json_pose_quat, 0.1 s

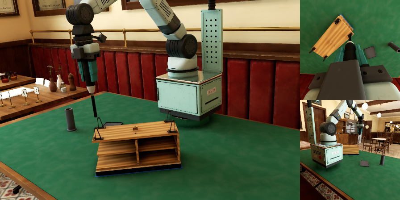R 544 -48 342, 0 2 -100, 24 -97 -2, 33. Camera 1178 845 573, -69 -66 -30, -67 74 -8
{"arm": {"position": [0.544, -0.048, 0.342], "rotation": [0.010, -0.992, -0.122, 0.001], "gripper": 0.033}}

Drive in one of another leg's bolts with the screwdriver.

{"arm": {"position": [0.570, -0.004, 0.354], "rotation": [0.009, -0.993, -0.122, 0.007], "gripper": 0.000}}
